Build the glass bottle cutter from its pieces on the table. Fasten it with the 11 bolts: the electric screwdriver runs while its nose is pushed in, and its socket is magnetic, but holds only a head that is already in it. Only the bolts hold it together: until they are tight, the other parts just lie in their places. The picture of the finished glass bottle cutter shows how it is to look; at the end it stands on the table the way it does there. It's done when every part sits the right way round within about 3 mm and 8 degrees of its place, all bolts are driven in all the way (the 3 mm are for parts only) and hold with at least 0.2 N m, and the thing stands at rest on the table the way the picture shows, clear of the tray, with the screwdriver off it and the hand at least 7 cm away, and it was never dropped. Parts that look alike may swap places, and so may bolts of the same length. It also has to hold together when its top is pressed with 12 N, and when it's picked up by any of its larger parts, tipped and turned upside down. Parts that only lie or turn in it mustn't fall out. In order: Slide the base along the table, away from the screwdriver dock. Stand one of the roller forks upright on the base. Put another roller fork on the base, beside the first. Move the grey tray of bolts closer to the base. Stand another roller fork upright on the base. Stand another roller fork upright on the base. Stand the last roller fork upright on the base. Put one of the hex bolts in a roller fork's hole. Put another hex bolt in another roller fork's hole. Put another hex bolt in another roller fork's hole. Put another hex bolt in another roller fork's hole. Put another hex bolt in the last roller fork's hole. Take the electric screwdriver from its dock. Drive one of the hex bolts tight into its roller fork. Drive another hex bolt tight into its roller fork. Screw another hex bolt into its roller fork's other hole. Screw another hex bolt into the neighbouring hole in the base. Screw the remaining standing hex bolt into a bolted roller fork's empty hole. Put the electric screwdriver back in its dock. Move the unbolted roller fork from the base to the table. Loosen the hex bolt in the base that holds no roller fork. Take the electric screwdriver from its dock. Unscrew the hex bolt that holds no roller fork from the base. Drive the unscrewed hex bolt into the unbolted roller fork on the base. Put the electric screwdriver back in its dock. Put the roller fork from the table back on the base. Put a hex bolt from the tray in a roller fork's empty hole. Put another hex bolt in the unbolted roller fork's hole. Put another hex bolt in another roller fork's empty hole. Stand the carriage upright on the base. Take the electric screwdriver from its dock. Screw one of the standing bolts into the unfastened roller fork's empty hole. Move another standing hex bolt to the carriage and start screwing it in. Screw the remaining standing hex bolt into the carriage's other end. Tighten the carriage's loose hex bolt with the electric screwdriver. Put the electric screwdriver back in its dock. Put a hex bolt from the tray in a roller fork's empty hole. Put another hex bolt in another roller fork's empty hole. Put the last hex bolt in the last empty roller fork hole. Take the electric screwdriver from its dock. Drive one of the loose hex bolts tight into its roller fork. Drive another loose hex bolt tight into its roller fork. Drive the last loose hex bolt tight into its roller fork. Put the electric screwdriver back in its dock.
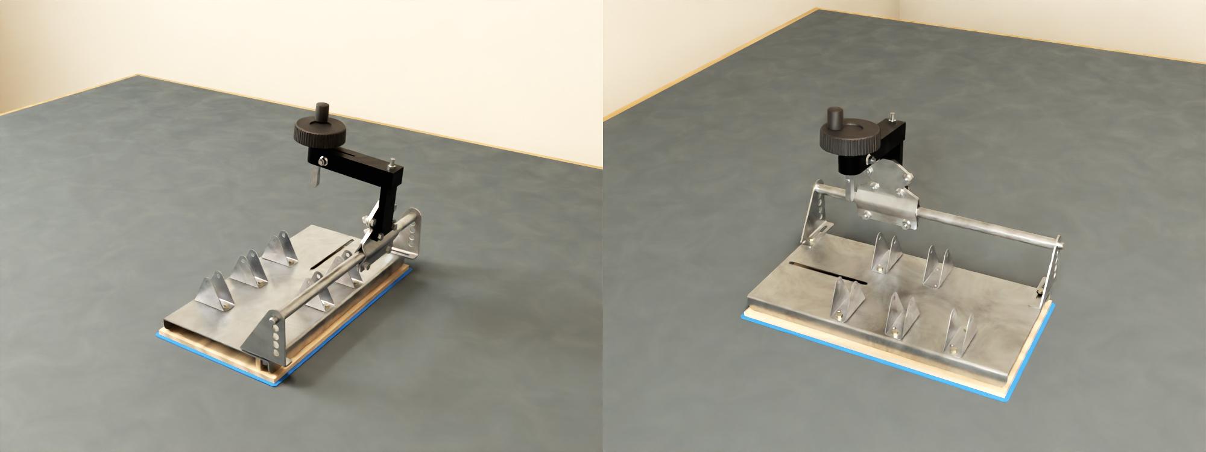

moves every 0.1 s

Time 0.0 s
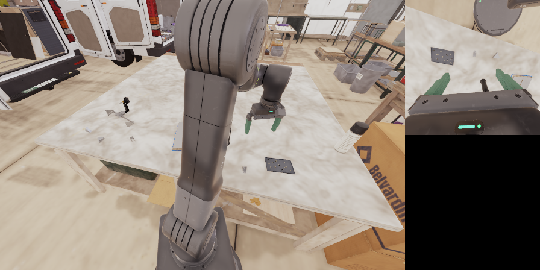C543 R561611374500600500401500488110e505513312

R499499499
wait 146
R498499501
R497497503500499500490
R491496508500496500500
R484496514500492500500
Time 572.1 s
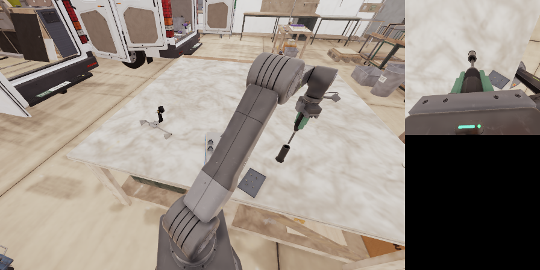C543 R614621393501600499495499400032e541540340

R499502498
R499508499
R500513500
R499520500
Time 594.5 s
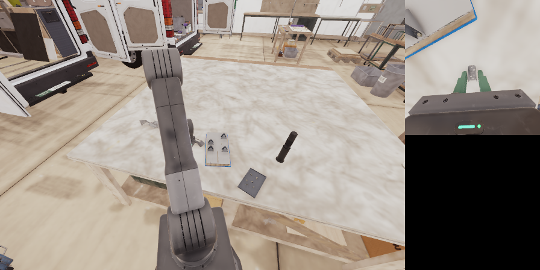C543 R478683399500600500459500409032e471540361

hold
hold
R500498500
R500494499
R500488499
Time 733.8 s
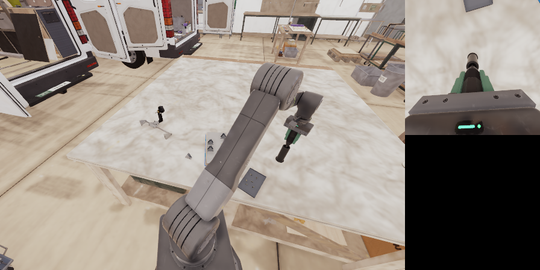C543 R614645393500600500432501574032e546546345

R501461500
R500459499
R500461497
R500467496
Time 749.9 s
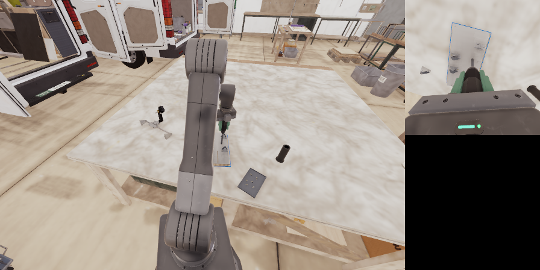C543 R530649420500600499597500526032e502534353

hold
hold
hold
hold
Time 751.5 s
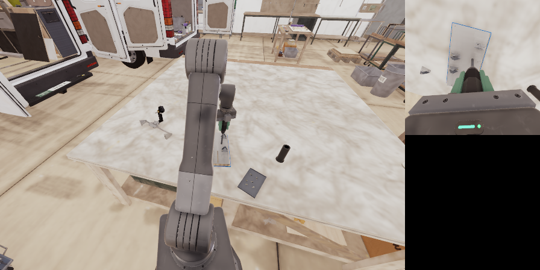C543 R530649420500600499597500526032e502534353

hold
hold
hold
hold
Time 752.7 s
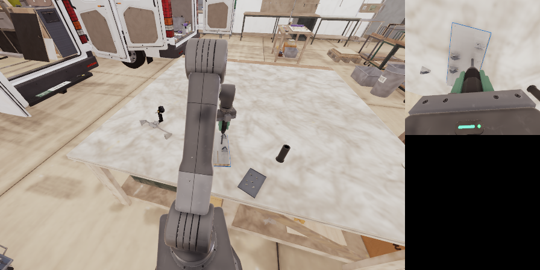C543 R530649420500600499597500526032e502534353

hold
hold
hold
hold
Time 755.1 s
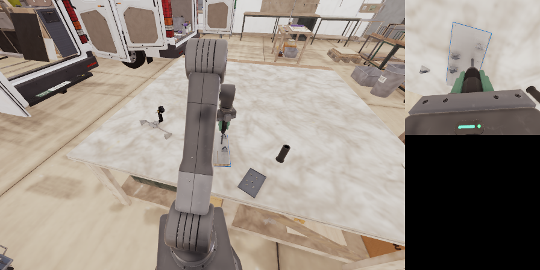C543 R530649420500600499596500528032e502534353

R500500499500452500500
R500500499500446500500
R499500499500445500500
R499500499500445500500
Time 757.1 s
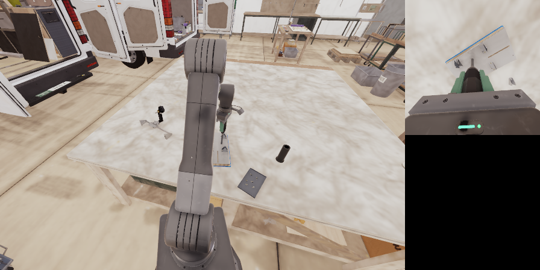C543 R529649421501600500461500408032e501534353

R500500498499446500500
R500500498500445500500
R500500498500445500500
R500500498500446500500
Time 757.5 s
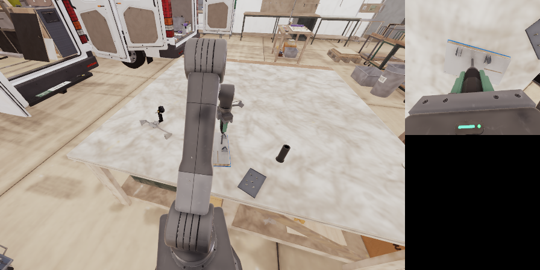C543 R529649420500600500539500408032e502534352

R500500498499458500500
R500500498499479500500
R500500498500494500500
hold
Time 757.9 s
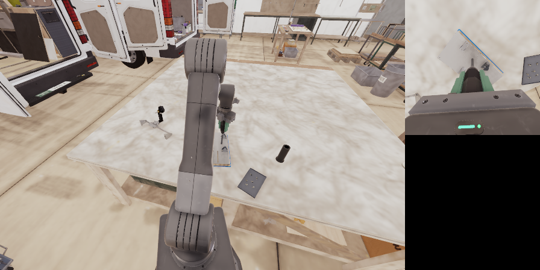C543 R529649420500600500571499429032e502534352

hold
hold
hold
hold
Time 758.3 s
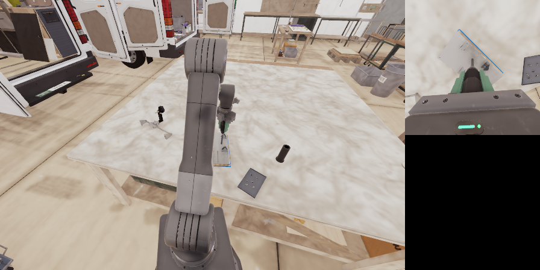C543 R529649420500600500571500430032e502534352

hold
hold
hold
hold
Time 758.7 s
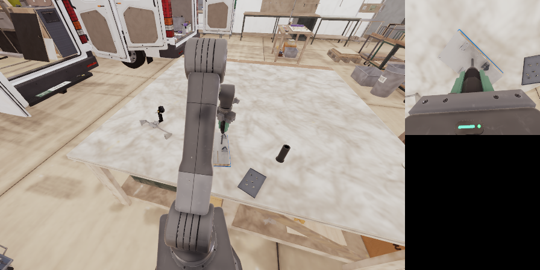C543 R529649420500600500571500430032e502534352

hold
hold
hold
hold
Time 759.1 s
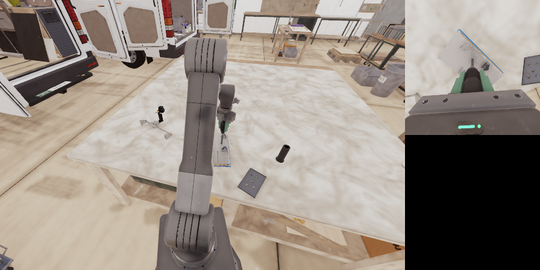C543 R529649420500600500571500430032e502534352

hold
hold
hold
hold
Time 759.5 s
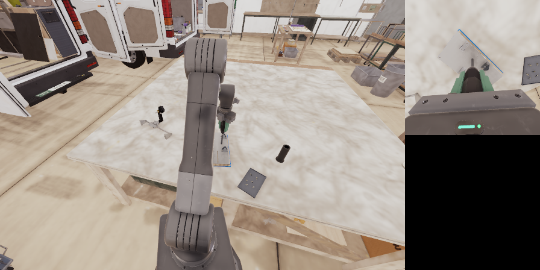C543 R529649420500600500571500430032e502534352

hold
hold
hold
hold
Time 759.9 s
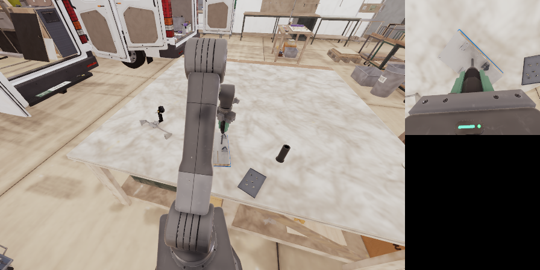C543 R529649420500600500571500430032e502534352

hold
hold
hold
hold
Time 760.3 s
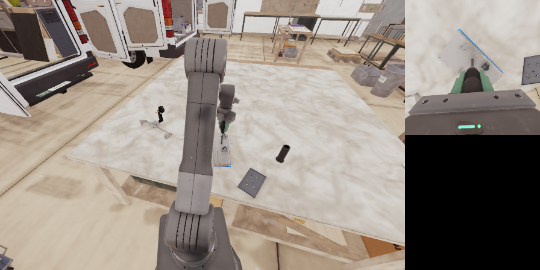C543 R529649420500600500571500430032e502534352

hold
hold
hold
hold
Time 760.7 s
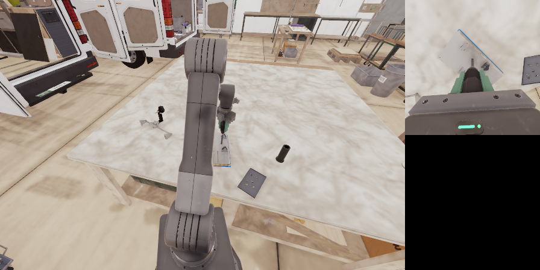C543 R529649420500600500571500430032e502534352

hold
hold
hold
hold
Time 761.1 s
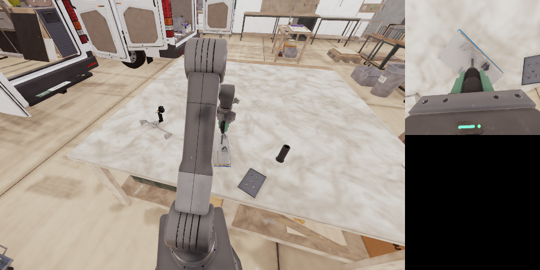C543 R529649420500600500571500430032e502534352

hold
hold
hold
hold
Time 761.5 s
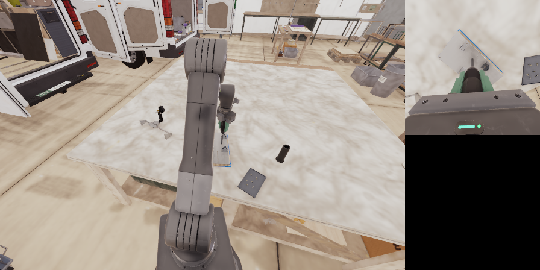C543 R529649420500600500571500430032e502534352

hold
hold
hold
hold
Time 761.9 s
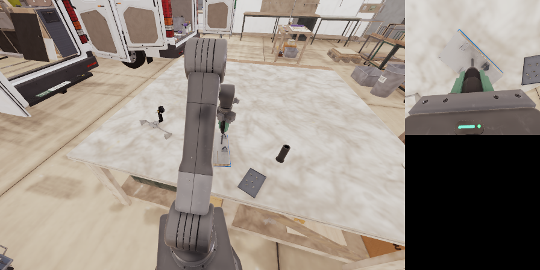C543 R529649420500600500571500430032e502534352

hold
hold
hold
hold
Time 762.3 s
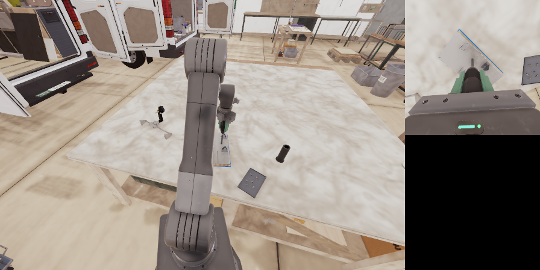C543 R529649420500600500571500430032e502534352

hold
hold
hold
hold
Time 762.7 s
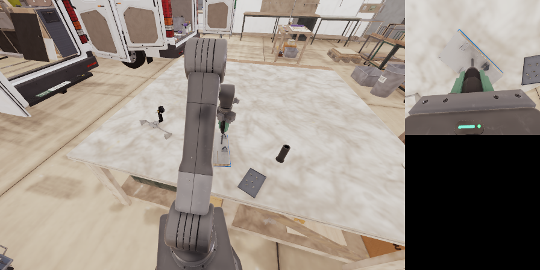C543 R529649420500600500571500430032e502534352

hold
hold
hold
hold
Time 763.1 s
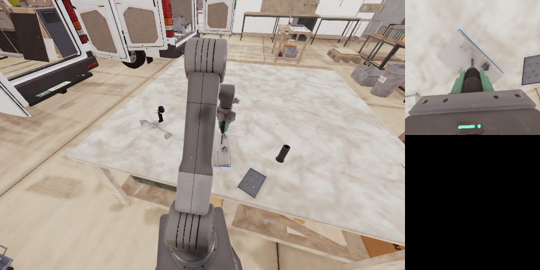C543 R529649420500600500571500430032e502534352

hold
R500499499
R500498499
R500497499
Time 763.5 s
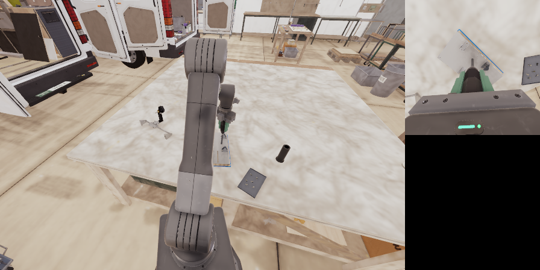C543 R529649420500600500571500429032e502534352

R500495499
R500494499499508500500
R500494499499529499500
R499497499500547499500
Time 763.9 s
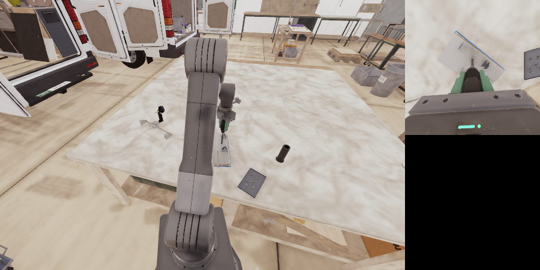C543 R530648420500600499557499418032e502534352

R498498500501553499500
R499498500500554499500
R499499500500554500500
R499499500500554500500
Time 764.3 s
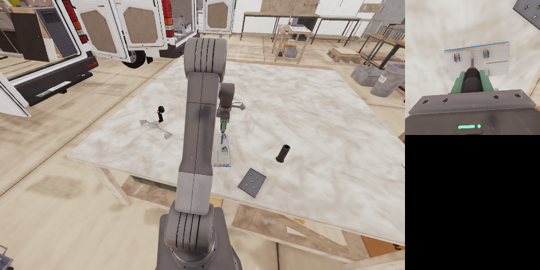C543 R529648420500600499481499402032e501534352

R499498500500555499500
R499498500500555499500
R500498500500554499500
R500498500500554500500
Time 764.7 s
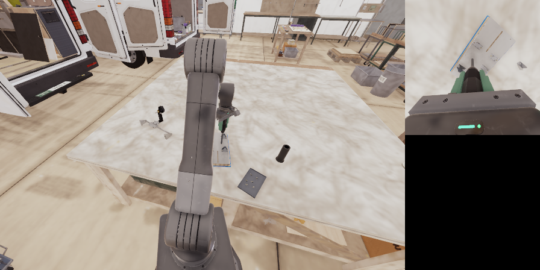C543 R529648421501600499422500438032e501534352

R500498500500555500500
R500499499500555499500
R500499499500554499500
R500499499500554499500
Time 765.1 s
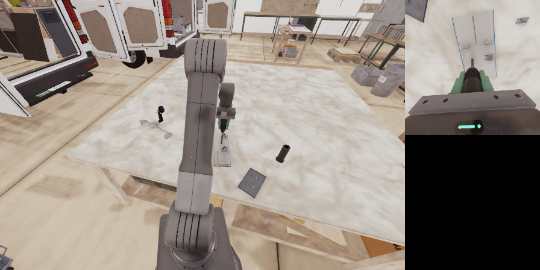C543 R529648421501600499403501523032e501534353

R501498499501555499500
R501498499501555499500
R501498498500554500500
R501498498500554500500
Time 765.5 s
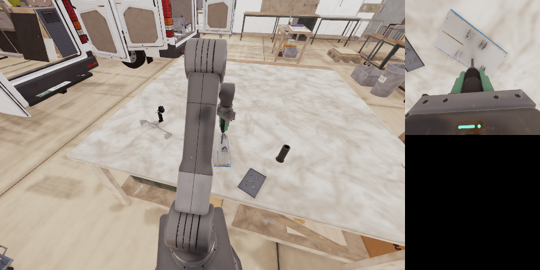C543 R530648421501600499441501581032e502534353

R500498498500555500500
R499498498500555499500
R500498498500554499500
R500498498501554499500
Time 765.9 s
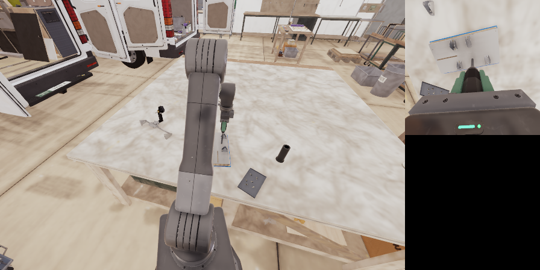C543 R530648420500600498527501596032e502534352

R499498498501555499500
R499498498500555499500
R499499499500554500500
R499499499500546500500
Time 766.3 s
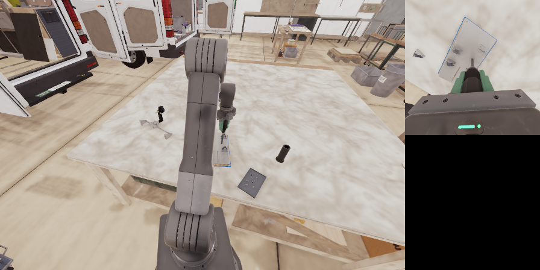C543 R530648420500600499588500547032e502534352

R499498498500526500500
R499498499
R499500499
R499501499
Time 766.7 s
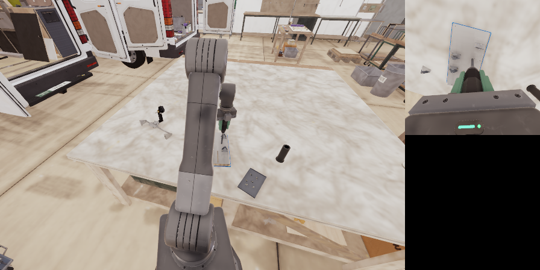C543 R530649420500600499597500526032e502534352

R500501498
R500501498
hold
R500500499
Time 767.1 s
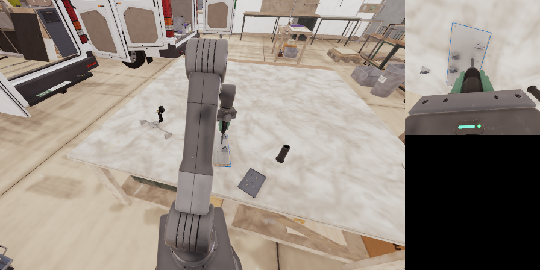C543 R530649420500600499596500526032e502534352

hold
hold
hold
hold
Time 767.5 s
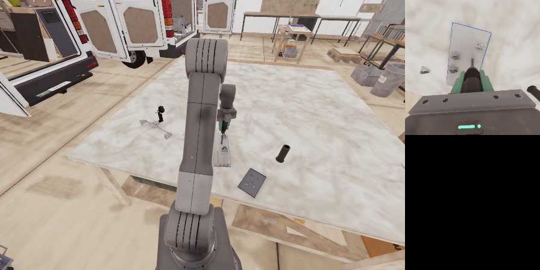C543 R530649420500600499596501526032e502534353

hold
hold
hold
hold
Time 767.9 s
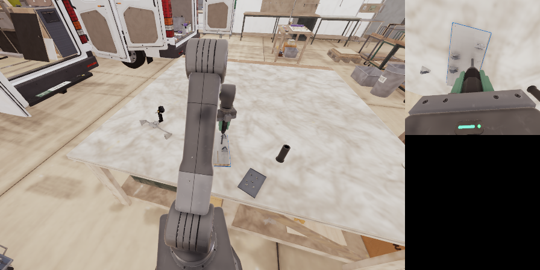C543 R530649420500600499596501526032e502534353

hold
hold
hold
hold
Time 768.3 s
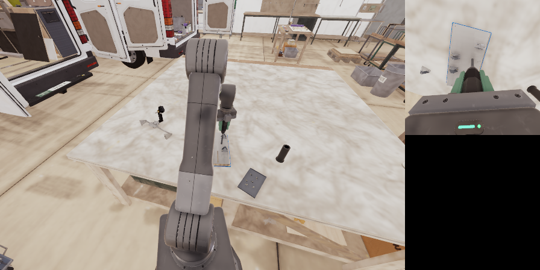C543 R530649420500600499596501526032e502534353

hold
hold
hold
hold
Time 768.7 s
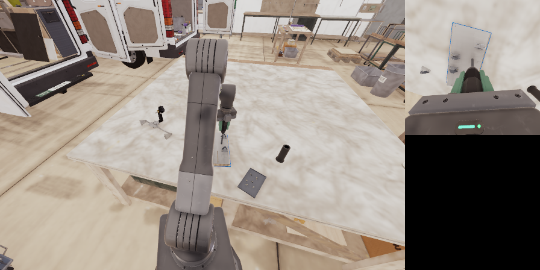C543 R530649420500600499596501526032e502534353

hold
hold
hold
hold
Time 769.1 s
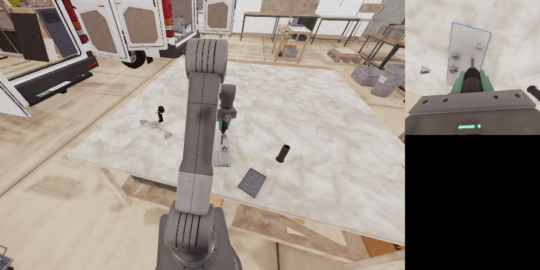C543 R530649420500600499596501526032e502534353

hold
hold
hold
hold
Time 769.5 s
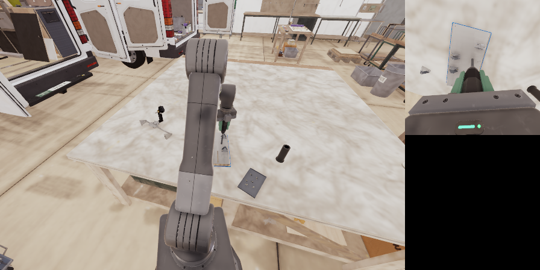C543 R530649420500600499596501526032e502534353

hold
R500500499500497499500
R500500499500476499500
R501500500500454500500
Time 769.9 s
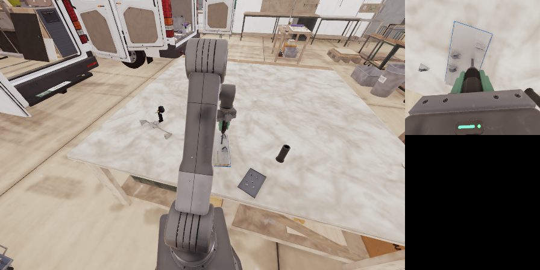C543 R530649420500600499592500539032e502534353

R501500500500443500500
R501500500500441500500
R500500500500440500500
R500500500500440500500
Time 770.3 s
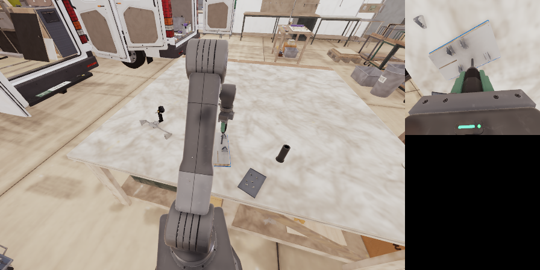C543 R530649420500600499531501595032e502534353

R499500500500441500500
R499501500500441500500
R498501500500441500500
R498500499500441500500
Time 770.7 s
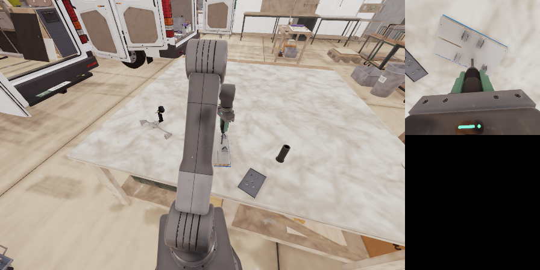C543 R530650421500600499447501585032e502535353

R498500499500441500500
R498500498500441501500
R498500498500441501500
R498500498500441501500
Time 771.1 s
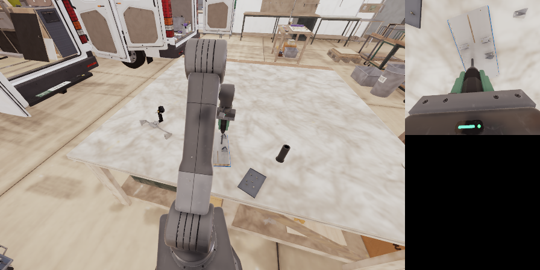C543 R530649421501600500401501514032e502534353

R498500498499441500500
R498500498499441500500
R498500497499441501500
R499500497499441501500
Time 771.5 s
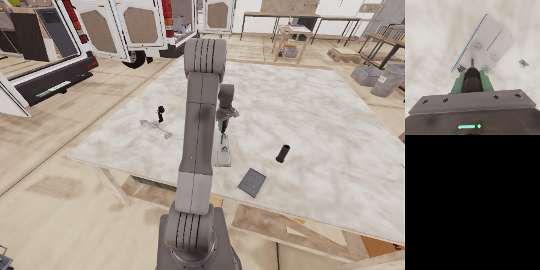C543 R529649421501600500426501433032e501534353

R499500497499441501500
R499500497499441500500
R499500497499441500500
R499500497499441500500
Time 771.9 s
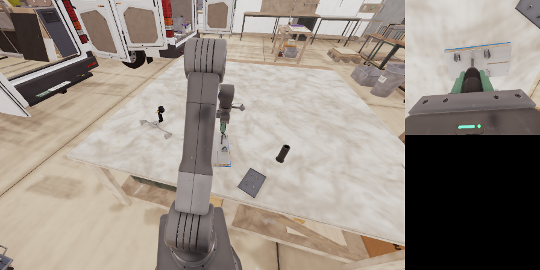C543 R529649420501600500504500400032e501534352

R500500497499441500500
R500500497499444501500
R500500498499465501500
R500500498499487500500
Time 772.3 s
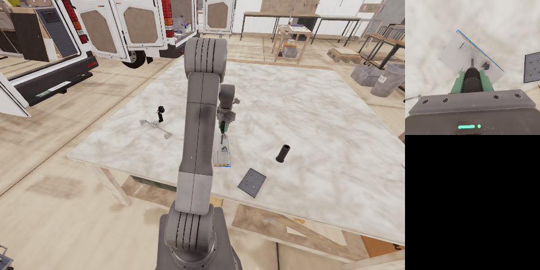C543 R529649420500600500569500428032e502534352

hold
hold
hold
hold
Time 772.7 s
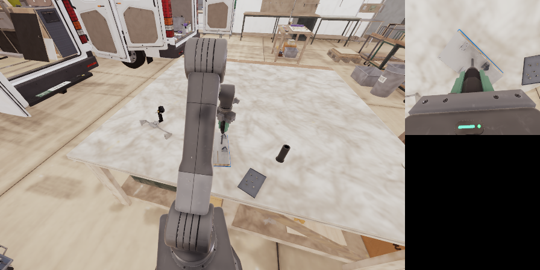C543 R529649420500600500571500430032e502534352

hold
hold
hold
hold
